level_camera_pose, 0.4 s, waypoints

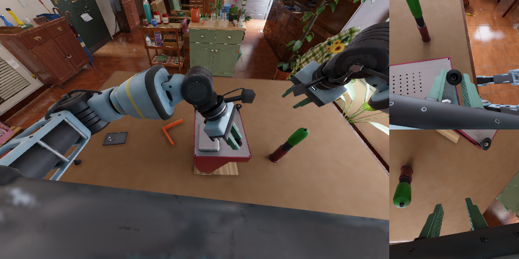R 335 292 354, 5 90 44, -61 -32 73, 42. L 127 337 212, 57 79 -22, -38 3 -92, 28. Base. Camera 605, 0 79 61, 100 0 0
R584573338505590544439468573042 L532584303557579478462503408028 B500500500

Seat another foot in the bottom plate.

L546589302564572475464500407025
